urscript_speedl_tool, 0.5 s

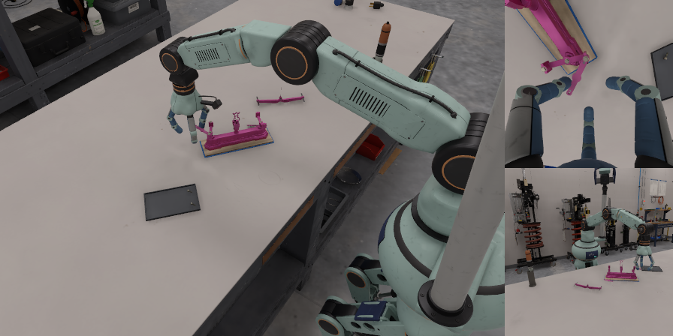R -187 749 864, 0 100 0, -69 0 -72, 59, tips 0 -38 147, 33 19 146, -33 19 146. Base. Camera 836, 0 73 69, 100 1 0

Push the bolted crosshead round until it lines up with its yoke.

speedl(in_tool([0.000, 0.000, 0.000, 0.00, 0.00, 0.00]), a=5)
rq_move(151)
set_thumb([0.000, 0.000, 0.000])
set_index([0.000, 0.000, 0.000])
set_middle([0.000, 0.000, 0.000])
set_base([0.000, 0.000, 0.000])
